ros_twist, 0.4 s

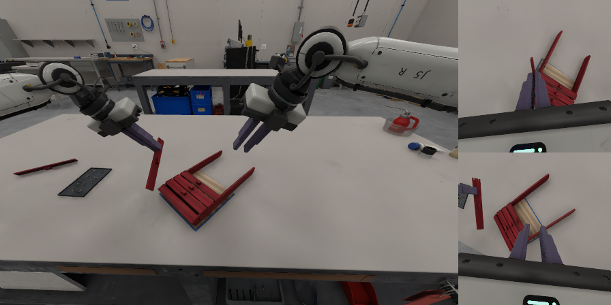R 521 -21 208, 31 41 -86, 18 -91 -37, 23. L 581 264 160, 34 -39 -85, -2 -91 41, 4. Base. Camera 158 3 439, 82 3 -57, 4 -100 0

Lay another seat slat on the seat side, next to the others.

right_twist: {linear: {x: 0.051, y: 0.167, z: -0.076}, angular: {x: -0.15, y: 0.02, z: 0.38}}
right_gripper: {position: 0.018}
left_twist: {linear: {x: -0.009, y: -0.228, z: -0.018}, angular: {x: -1.28, y: 0.01, z: 0.11}}
left_gripper: {position: 0.000}
cmd_vel: {linear: {x: 0.000, y: 0.000}, angular: {z: 0.000}}
